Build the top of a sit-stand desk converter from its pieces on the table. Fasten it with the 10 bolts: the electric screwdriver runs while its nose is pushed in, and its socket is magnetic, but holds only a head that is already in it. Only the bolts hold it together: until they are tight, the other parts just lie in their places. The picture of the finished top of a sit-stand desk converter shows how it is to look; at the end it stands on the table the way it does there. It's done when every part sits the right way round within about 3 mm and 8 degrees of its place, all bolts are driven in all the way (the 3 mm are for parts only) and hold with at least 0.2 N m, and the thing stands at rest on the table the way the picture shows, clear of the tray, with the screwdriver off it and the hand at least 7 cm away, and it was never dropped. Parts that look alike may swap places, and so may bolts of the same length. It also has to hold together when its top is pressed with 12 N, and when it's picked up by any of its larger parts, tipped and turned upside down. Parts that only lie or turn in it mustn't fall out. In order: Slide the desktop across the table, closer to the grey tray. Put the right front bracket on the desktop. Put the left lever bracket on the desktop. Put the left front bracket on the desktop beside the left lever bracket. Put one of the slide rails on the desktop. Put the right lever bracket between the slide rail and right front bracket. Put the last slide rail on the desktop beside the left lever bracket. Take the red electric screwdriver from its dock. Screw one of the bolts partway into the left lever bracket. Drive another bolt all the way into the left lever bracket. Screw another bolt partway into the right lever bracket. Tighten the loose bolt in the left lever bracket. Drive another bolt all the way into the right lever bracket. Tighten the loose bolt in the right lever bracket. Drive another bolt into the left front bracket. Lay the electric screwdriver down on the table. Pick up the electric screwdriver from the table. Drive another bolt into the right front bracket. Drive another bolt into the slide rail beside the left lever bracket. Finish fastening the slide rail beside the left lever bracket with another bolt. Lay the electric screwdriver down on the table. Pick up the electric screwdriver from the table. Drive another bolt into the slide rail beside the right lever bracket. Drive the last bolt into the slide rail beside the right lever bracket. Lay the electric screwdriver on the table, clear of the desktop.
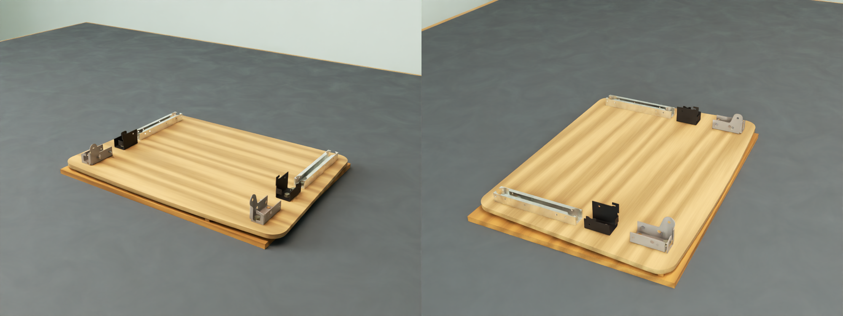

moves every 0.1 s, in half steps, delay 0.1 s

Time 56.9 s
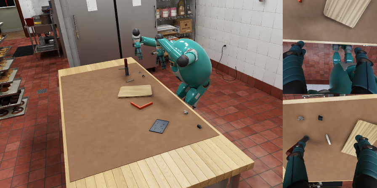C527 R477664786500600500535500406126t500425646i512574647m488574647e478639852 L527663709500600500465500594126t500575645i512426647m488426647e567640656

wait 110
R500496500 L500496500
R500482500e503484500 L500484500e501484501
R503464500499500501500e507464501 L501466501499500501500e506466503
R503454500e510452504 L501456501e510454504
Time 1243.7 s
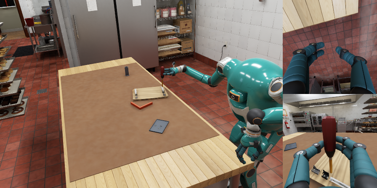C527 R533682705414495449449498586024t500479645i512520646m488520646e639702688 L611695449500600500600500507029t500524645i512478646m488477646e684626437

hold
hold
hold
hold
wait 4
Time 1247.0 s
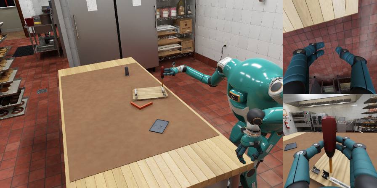C527 R533682705414495449449498586024t500479645i512520646m488520646e639702688 L611695449500600500600500507029t500524645i512478646m488477646e684626437

hold
hold
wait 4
R503504500500500497500
R503512500501500496500
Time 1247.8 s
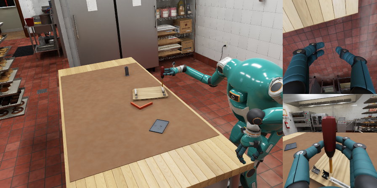C527 R533683705414496449449499586024t500479645i512520646m488520646e639702688 L611695449500600500600500507029t500524645i512478646m488477646e684626437

R503520500501500496500
R503526500
R501524501
R500518500
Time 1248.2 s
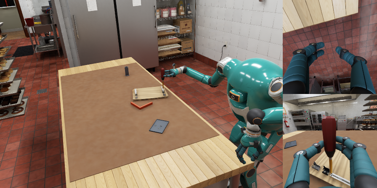C527 R533688705414498449449499586024t500479645i512520646m488520646e640703687 L611695449500600500600500507029t500524645i512478646m488477646e684626437

R500510500
hold
hold
hold
hold
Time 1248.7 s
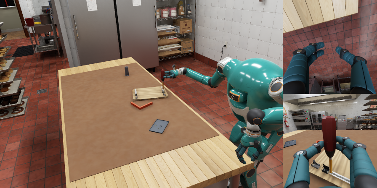C527 R533689705414498449449499586024t500479645i512520646m488520646e639704687 L611695449500600500600500507029t500524645i512478646m488477646e684626437

hold
hold
hold
hold
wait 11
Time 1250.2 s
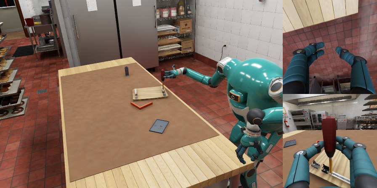C527 R533689705414498449449499586024t500479645i512520646m488520646e639704687 L611695449500600500600500507029t500524645i512478646m488477646e684626437

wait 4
R499500499
R499502499
R500502500
R500502500
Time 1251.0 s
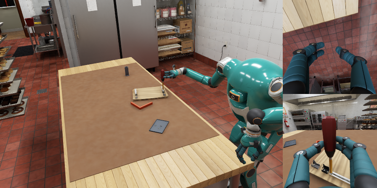C527 R533690705414498449449499586024t500479645i512520646m488520646e639704687 L611695449500600500600500507029t500524645i512478646m488477646e684626437

R500502500
R500504500
hold
R500502500
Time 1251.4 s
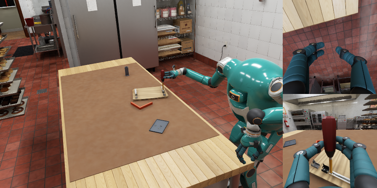C527 R533690705414498449449499586024t500479645i512520646m488520646e639704686 L611695449500600500600500507029t500524645i512478646m488477646e684626437

R500502500
R500502500
R500502500
R500502500
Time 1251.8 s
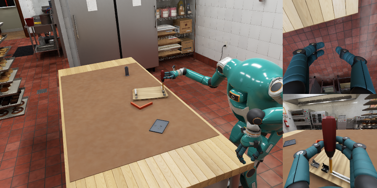C527 R533691705414498449449499586024t500479645i512520646m488520646e639704686 L611695449500600500600500507029t500524645i512478646m488477646e684626437

R500502500
R501502499
R501502499
R500502500
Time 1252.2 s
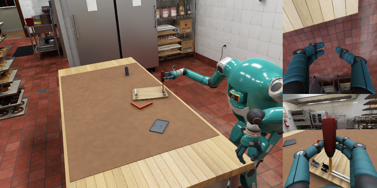C527 R533692705414498449449499586024t500479645i512520646m488520646e639704686 L611695449500600500600500507029t500524645i512478646m488477646e684626437

R500502500
hold
R500500500
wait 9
Rt500526488i500479492m500478491
R500502500t500527487i500478491
R500504500m500477491
R500506500
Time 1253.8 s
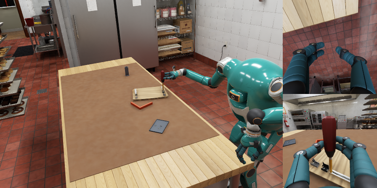C527 R533692705414497449449499586024t500479645i512520646m488520646e639705686 L611695449500600500600500507029t500524645i512478646m488477646e684626437

R500508500t500527487
R500508500
hold
hold
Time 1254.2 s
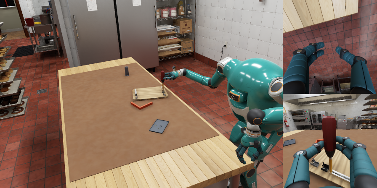C527 R533692705414497449449499586024t500479645i512520646m488520646e639705686 L611695449500600500600500507029t500524645i512478646m488477646e684626437

R500508500
hold
hold
hold
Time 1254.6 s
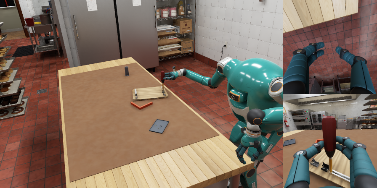C527 R533693705414497449449499586024t500479645i512520646m488520646e639705686 L611695449500600500600500507029t500524645i512478646m488477646e684626437

R500508500
hold
hold
hold
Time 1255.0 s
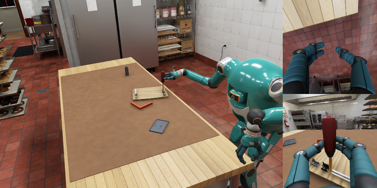C527 R533693705414497449449499586024t500479645i512520646m488520646e639705686 L611695449500600500600500507029t500524645i512478646m488477646e684626437

hold
R500508500
hold
hold
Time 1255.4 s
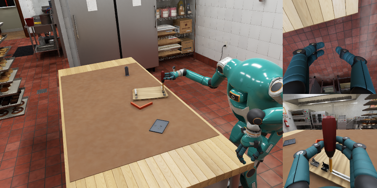C527 R533693705414497449449499586024t500479645i512520646m488520646e639705686 L611695449500600500600500507029t500524645i512478646m488477646e684626437

R499508501
hold
R500508500
hold
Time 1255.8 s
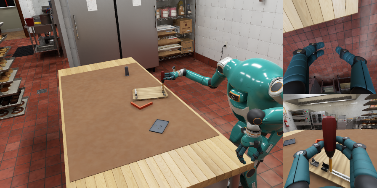C527 R533693705414497449449499586024t500479645i512520646m488520646e639705686 L611695449500600500600500507029t500524645i512478646m488477646e684626437

hold
hold
R500510500
hold
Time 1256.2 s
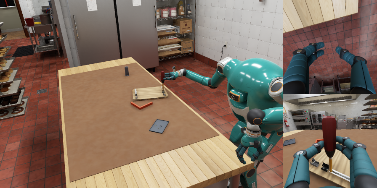C527 R533693705414497449449499586024t500479645i512520646m488520646e639705685 L611695449500600500600500507029t500524645i512478646m488477646e684626437

hold
hold
hold
hold
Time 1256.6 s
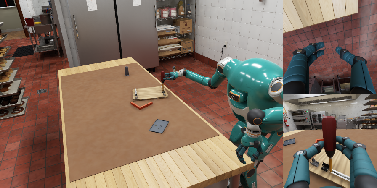C527 R533693705414497449449499586024t500479645i512520646m488520646e639705685 L611695449500600500600500507029t500524645i512478646m488477646e684626437

hold
hold
R500510500
hold
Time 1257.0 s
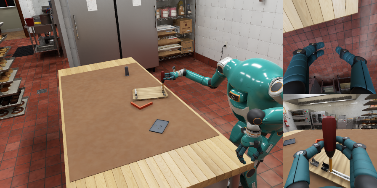C527 R533693705414497449449499586024t500479645i512520646m488520646e639705685 L611695449500600500600500507029t500524645i512478646m488477646e684626437

hold
R500510500
hold
R500512503m500476490
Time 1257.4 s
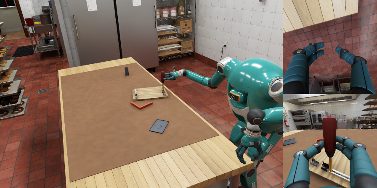C527 R533694705414497449449499586024t500480644i512521647m488521647e638705685 L611695449500600500600500507029t500524645i512478646m488477646e684626437

R500512503t500525489i500476490
Rt500523490i500473488m500473487
Rt500525489i500475490m500475489
Ri500477491
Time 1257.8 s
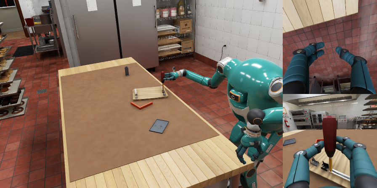C527 R533694705414497449449499586024t500479645i512521646m488520646e638705685 L611695449500600500600500507029t500524645i512478646m488477646e684626437

Rt500527488
hold
hold
hold
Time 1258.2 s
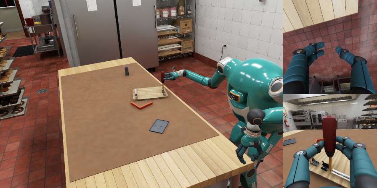C527 R533694705414497449449499586024t500479645i512521646m488520646e638705685 L611695449500600500600500507029t500524645i512478646m488477646e684626437

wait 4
Rt500526488i500478491m500478491
R500506500t500525489i500479492m500479491
R500502500501496499500t500524490i500480492m500479492
R499500501t500523490m500480492
R499496501499496499500i500481493
R500496500m500481492
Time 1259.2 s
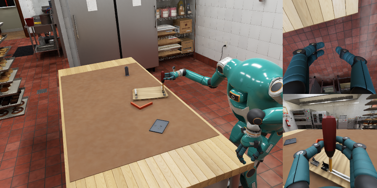C527 R533693705415497448448499585024t500479645i512520646m488520646e637704686 L611695449500600500600500507029t500524645i512478646m488477646e684626437

R501496501500498500500t500522491i500482493m500481493
R500494500500498500500
R500492500500496500500
R500492500
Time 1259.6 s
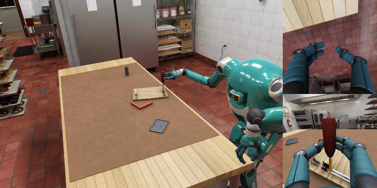C527 R533693705416498446446500584024t500479645i512520646m488520646e637703687 L611695449500600500600500507029t500524645i512478646m488477646e684626437

R500492500501496501500
R500494500500496500500
R499496501500496500500m500482493
R500500500500496500500
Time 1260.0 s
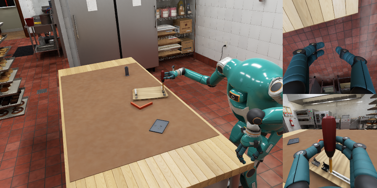C527 R533692705418498443443499582024t500479645i512520646m488520646e635702688 L611695449500600500600500507029t500524645i512478646m488477646e684626437

R500498500
R500490500500500500500
R501482499500504500500i500483494
R501480499
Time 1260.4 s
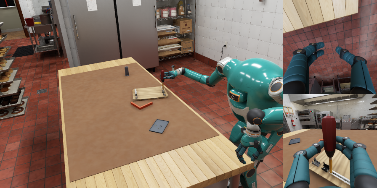C527 R533690706418497443443499582024t500479645i512520646m488520646e636701689 L611695449500600500600500507029t500524645i512478646m488477646e684626437

R500484500
R500490500
R500496500
R500498500
